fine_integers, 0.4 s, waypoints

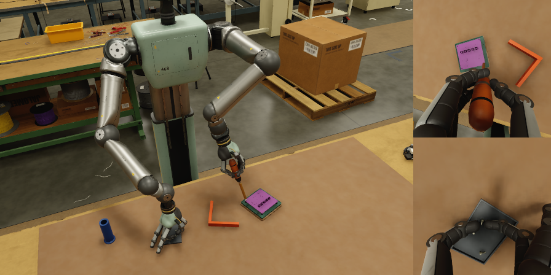R 568 -188 4, 15 5 -99, 38 -92 1, 6, tips 0 -13 129, 23 102 129, 0 11 131, -23 102 129. L 478 131 179, 30 24 -92, 8 -97 -22, 22, tips 0 22 144, 23 4 141, 0 -18 146, -23 -11 147. Base. Camera 1501 -323 1190, -77 25 -59, 34 94 -5
56822,-18764,388,-30537,-6056,-2379,640,0,-1284,12863,2303,10238,12889,0,1126,13063,-2303,10236,12898,47822,13073,17915,-28665,-687,-4605,2212,0,2212,14448,2303,413,14127,0,-1770,14626,-2303,-1120,14671,0,0,0

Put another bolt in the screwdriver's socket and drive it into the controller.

56907,-18939,198,-30546,-6059,-2379,761,0,-1319,12946,2303,10222,12920,0,1148,13078,-2303,10198,12953,47814,13052,18005,-28662,-685,-4605,744,0,212,13678,2303,393,14106,0,-252,14011,-2303,507,13946,3,7,6
